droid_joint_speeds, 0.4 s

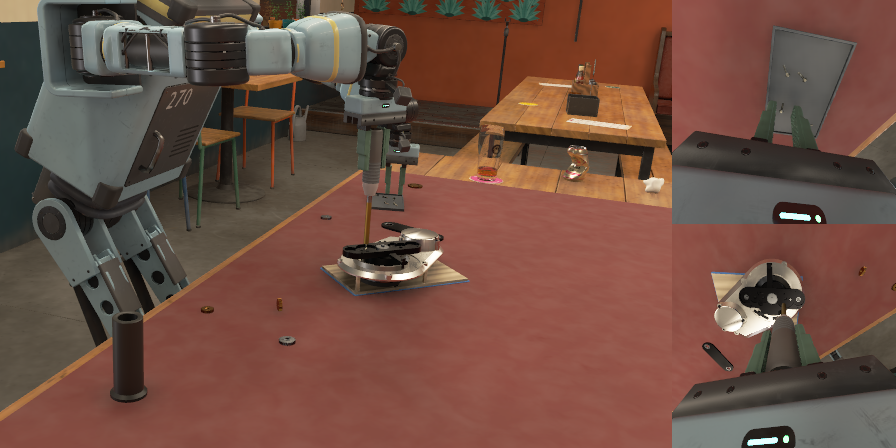R joints 118 30 -89 86 93 -93 87, 555 -151 232, 0 1 -100, -51 -86 -1, 31. L joints 81 69 -75 94 77 -75 -54, 464 454 34, 0 0 -100, -98 -19 0, 22. Torso joints 429. Base. Camera 906 -1508 532, -28 92 -29, 95 31 6

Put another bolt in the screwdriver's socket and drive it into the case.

[-0.03, 0.00, -0.01, 0.00, -0.02, 0.02, 0.00, 1.00, 0.00, 0.00, 0.00, 0.00, 0.00, 0.00, 0.00, 0.80, 0.000, 0.000, 0.000, 0.000]
